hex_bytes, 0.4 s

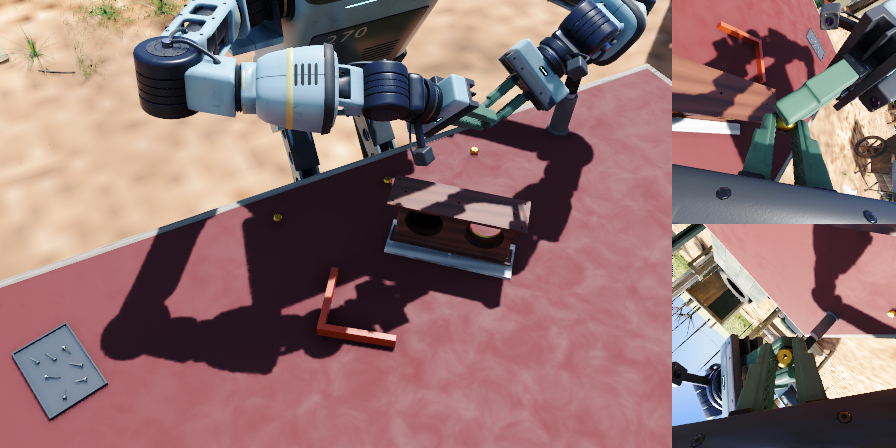R 241 702 859, 81 50 31, -58 78 26, 17. L 251 705 874, -76 50 -43, -65 -62 43, 17. Base. Camera 1727, 0 74 67, 100 0 0

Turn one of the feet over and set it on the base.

8007FF8007E6808809B28800800800800800800FF3800800800
